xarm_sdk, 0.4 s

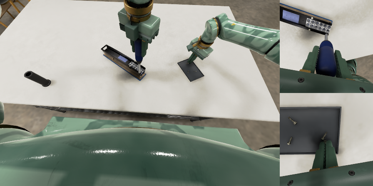R 585 -288 15, 0 1 -100, 77 64 1, 2. L 444 25 215, 0 0 -100, -50 -87 0, 32. Base. Camera 164 3 489, 36 2 -93, 7 -100 0
right.set_servo_cartesian([584.8, -287.7, 15.3, 179.7, -0.3, 129.7])
right.set_gripper_position(13)
left.set_servo_cartesian([444.2, 24.5, 214.6, 180.0, -0.2, -30.1])
left.set_gripper_position(251)
base.move(0.0, 0.0, 0.0)

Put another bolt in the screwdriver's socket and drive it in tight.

right.set_servo_cartesian([575.2, -264.6, 36.6, 172.1, -5.1, 123.5])
right.set_gripper_position(0)
left.set_servo_cartesian([444.7, 25.4, 211.1, 180.1, -0.1, -30.1])
left.set_gripper_position(4)
